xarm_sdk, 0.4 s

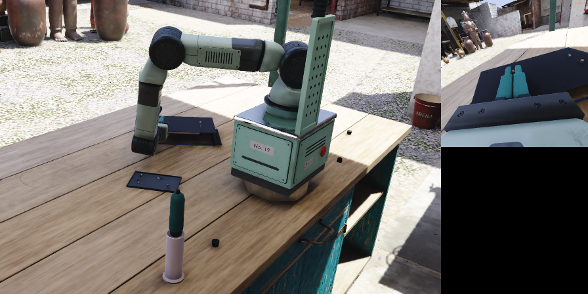R 489 -11 836, 49 -87 -3, -87 -49 -2, 6. Camera -594 1245 1478, 50 -77 -40, -82 -57 8
arm.set_servo_cartesian([488.6, -11.2, 835.9, -149.2, -88.3, -91.2])
arm.set_gripper_position(56)

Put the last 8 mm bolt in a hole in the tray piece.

arm.set_servo_cartesian([488.7, -11.0, 831.2, -150.1, -88.3, -90.3])
arm.set_gripper_position(1)
